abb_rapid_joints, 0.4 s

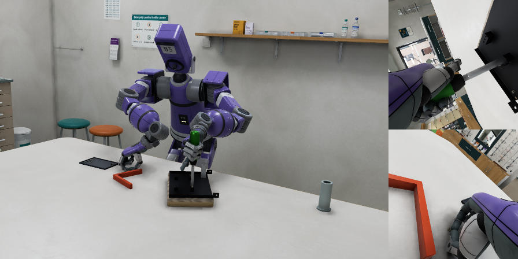R joints 121 -2 -109 62 65 -102 135, 601 -34 754, 4 -10 -99, 35 -93 11, 0, tips 18 41 105, 20 54 107, 7 45 64, -10 42 57. L joints 103 40 -61 70 16 -44 -25, 792 350 915, 60 73 -33, -75 65 9, 0, tips 65 -96 79, 21 -31 72, 5 -28 60, -11 -25 54. Torso joints 293. Base. Camera 2004 725 1324, -92 -31 -23, -33 94 4
T_ROB_R: MoveAbsJ [120.6,-1.7,-109.2,62.4,64.7,-102.0,135.5], vmax, fine, tool0;
T_ROB_R: g_MoveTo 0.0;
T_ROB_R: Set_thumb [17.9,40.6,104.5];
T_ROB_R: Set_index [19.6,53.9,106.8];
T_ROB_R: Set_middle [6.8,44.7,64.4];
T_ROB_R: Set_ring [-10.0,42.3,57.4];
T_ROB_L: MoveAbsJ [102.6,40.2,-60.8,70.5,15.5,-44.2,-24.6], vmax, fine, tool0;
T_ROB_L: g_MoveTo 0.0;
T_ROB_L: Set_thumb [65.1,-95.5,78.9];
T_ROB_L: Set_index [20.9,-30.5,72.1];
T_ROB_L: Set_middle [4.6,-27.7,60.1];
T_ROB_L: Set_ring [-10.7,-25.1,54.4];
Set_torso [293.1];
Set_base [0.0,0.0,0.0];

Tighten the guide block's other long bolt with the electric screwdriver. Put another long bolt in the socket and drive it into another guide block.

T_ROB_R: MoveAbsJ [120.4,-1.8,-109.2,62.1,64.7,-101.8,135.3], vmax, fine, tool0;
T_ROB_R: Set_thumb [18.4,41.7,104.4];
T_ROB_R: Set_index [19.7,51.2,105.3];
T_ROB_R: Set_middle [6.8,43.9,66.4];
T_ROB_R: Set_ring [-10.0,41.9,58.5];
T_ROB_L: MoveAbsJ [102.8,40.3,-60.9,71.1,15.5,-44.8,-24.9], vmax, fine, tool0;
T_ROB_L: Set_thumb [64.7,-95.5,79.8];
T_ROB_L: Set_index [21.7,-31.1,66.1];
T_ROB_L: Set_middle [5.1,-31.6,58.7];
T_ROB_L: Set_ring [-11.4,-28.9,50.5];
